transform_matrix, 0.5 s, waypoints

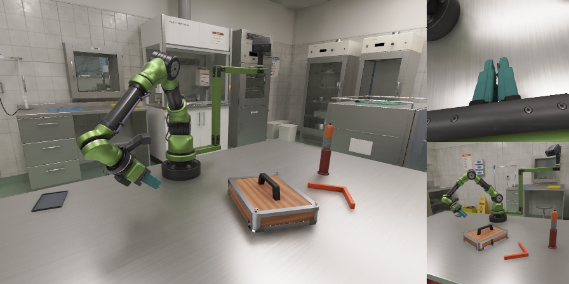R 216 -218 94, -16 72 -68, 99 9 -13, 8. Camera 826 -476 386, -76 60 -25, 62 79 1
matrix: 0.033 0.987 -0.157 0.216 0.692 0.091 0.717 -0.218 0.722 -0.132 -0.680 0.094; gripper: 0.008

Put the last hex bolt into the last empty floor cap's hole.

matrix: 0.227 0.959 -0.170 0.257 0.929 -0.161 0.333 -0.109 0.292 -0.234 -0.927 0.127; gripper: 0.007
